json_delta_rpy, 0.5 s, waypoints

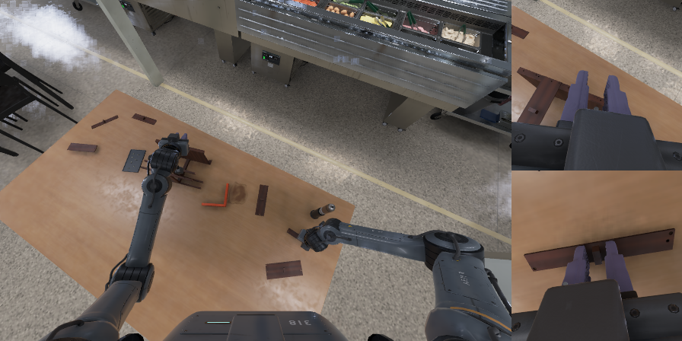R 216 -240 16, 0 0 -100, 55 83 0, 22. L 621 317 323, 82 11 -57, 1 -99 -17, 22. Base. Head 0 68. Camera 217 0 942, 38 0 -93, 0 -100 0

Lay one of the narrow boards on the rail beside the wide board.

{"right": {"position": {"x": 0.0, "y": -0.1, "z": 0.2}, "rotation": {"roll": 0.5, "pitch": 0.0, "yaw": 0.0}, "grip": 0.00}}
